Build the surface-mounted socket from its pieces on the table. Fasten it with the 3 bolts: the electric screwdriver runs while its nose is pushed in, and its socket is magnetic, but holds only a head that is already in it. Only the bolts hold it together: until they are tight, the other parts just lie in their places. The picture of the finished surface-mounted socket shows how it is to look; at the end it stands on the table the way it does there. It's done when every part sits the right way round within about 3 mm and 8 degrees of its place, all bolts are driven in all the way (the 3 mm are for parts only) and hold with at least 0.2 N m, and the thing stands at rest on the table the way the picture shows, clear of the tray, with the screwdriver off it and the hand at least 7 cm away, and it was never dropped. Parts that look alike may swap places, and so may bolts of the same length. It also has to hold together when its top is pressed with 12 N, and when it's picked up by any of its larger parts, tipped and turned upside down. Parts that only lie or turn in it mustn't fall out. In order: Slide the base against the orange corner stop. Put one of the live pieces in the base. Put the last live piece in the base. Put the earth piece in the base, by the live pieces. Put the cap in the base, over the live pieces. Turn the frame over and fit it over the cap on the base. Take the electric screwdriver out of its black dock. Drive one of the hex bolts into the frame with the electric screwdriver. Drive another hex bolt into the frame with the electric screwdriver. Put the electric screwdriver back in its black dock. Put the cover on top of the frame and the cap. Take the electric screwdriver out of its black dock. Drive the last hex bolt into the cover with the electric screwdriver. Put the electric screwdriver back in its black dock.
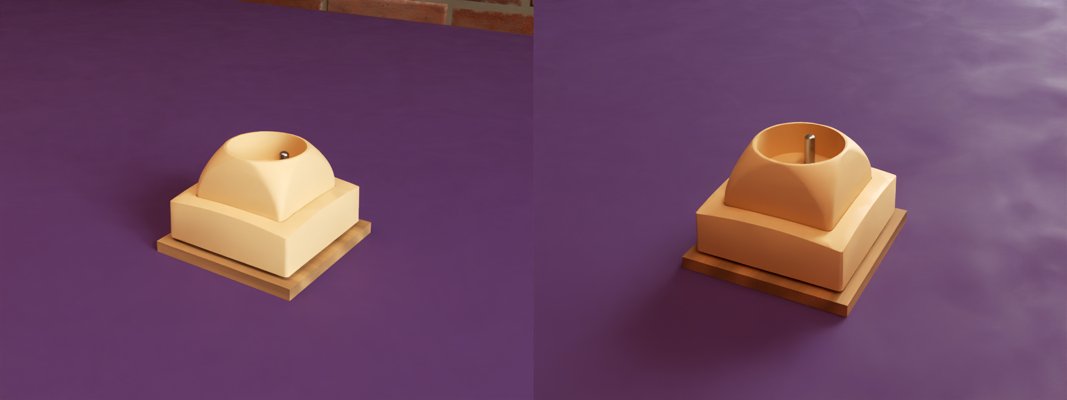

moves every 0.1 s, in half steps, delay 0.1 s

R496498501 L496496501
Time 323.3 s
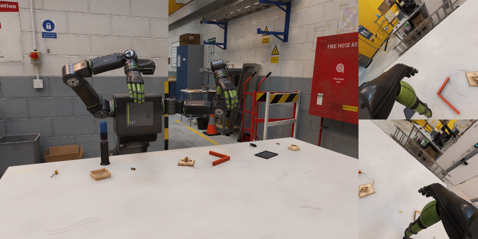C511 R452539557499600500536501407096t515488623i521606624m504606625r487607622l472604602e370511573 L556547582500600500464500593096t515512623i521394624m504394625r487393622l472396602e562559647

hold
hold
L498498501
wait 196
Lm500502500
Li498500500m500519499r500511501l500502501
Li496500500m500544485r500542494l502524507
Li495500500m501555462r502563467l506554496
Lm502541456r503551448l507561468
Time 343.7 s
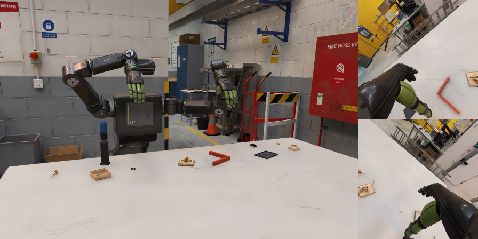C511 R452539557499600500536501407096t515488623i521606624m504606625r487607622l472604602e370511573 L556547582500600500464500593081t515512623i517394624m504439609r488437614l474423609e562559647

Li498500500m502518469l505539455
Lm501504487l501511465
Lm500501494l500499484
Lm500500495r500500495l500499494
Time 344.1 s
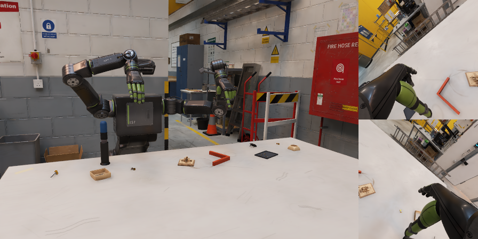C511 R452539557499600500536501407096t515488623i521606624m504606625r487607622l472604602e370511573 L556547582500600500464500593072t515512623i516395624m506456578r490460571l478461563e562559647

Ll501500497
hold
hold
L494500502500504500500t500489501i500511501
L490506502500508500500t500488501e504504511
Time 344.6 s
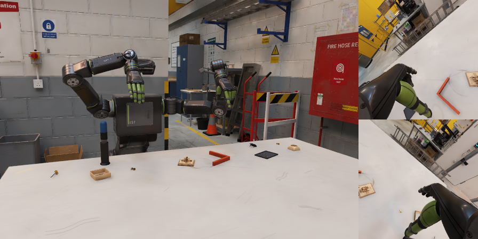C511 R452539557499600500536501407096t515488623i521606624m504606625r487607622l472604602e370511573 L556547582500600500464500593071t515512623i516395624m506456574r490460566l479461560e562559647

L484516497498516501500t500487501i500513500e508506521
Re500502500 L476526494498526501500t500490497i499513489e508508527
L472534493500534500500t500489490i500514484e509510531
L469534492498536501500t501487483i501510484
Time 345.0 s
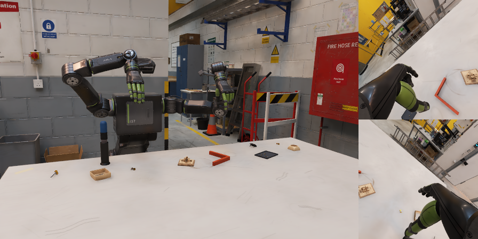C511 R452539557499600501536501407096t515488623i521606624m504606625r487607622l472604602e369511573 L553552581500600500479500598044t515495623i515416620m506456574r490460566l479461560e564561652

L467532491496538501500i501503493
L466536489498538501500t500496492i500501498
L466534489498538501500t499499500i500502499l500500499
L469536490499538503500t500494500i501507497m500500498r500500498l500500498
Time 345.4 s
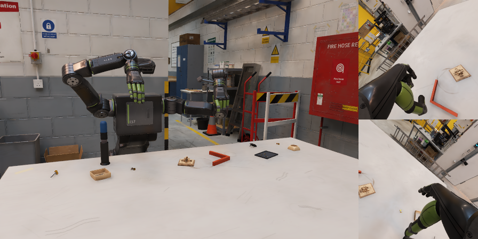C511 R452539557499600500536501407096t515488623i521606624m504606625r487607622l472604602e369511573 L546560578499600499507501600030t516484608i516422608m506456574r490460566l479461560e564566653

L469536492499538503500t500489499i502511496m500500497r500500497l500500497
L469536492498536501500t500500498i500498501m500500501r500499500l500500501
L467536491498536501500i499494502
L467538491498538501500l500500502
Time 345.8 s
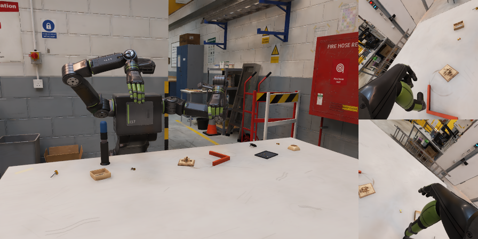C511 R452539557499600500536501407096t515488623i521606624m504606625r487607622l472604602e369511573 L540568576498600499534502594022t516479607i517427607m506456573r490460565l479461559e563571652

L469536492499538503500
L469534492501538502500e496516489
L469534492498538501500t500498500i500502500
L469534492498538501500t501493498i501507498m500500498r500500498l500500498
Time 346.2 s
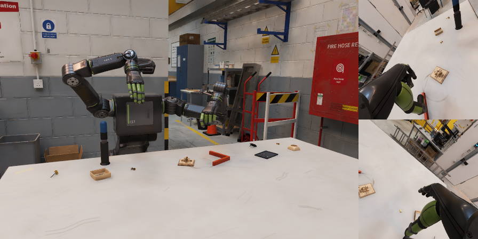C511 R452539557499600501536501407096t515488623i521606624m504606625r487607622l472604602e370512573 L533577574496600499560503580029t516483607i516423607m506456575r490459566l479461560e562575650

L469534490498538501500t501486497i502514496m500500497r500500497l501500497
L471536490498536501500t502483495i503516494m500500497
L469536490498536501500t500504501i499496502m500500501r500500502l500500501
L469536490498538501500r500500502
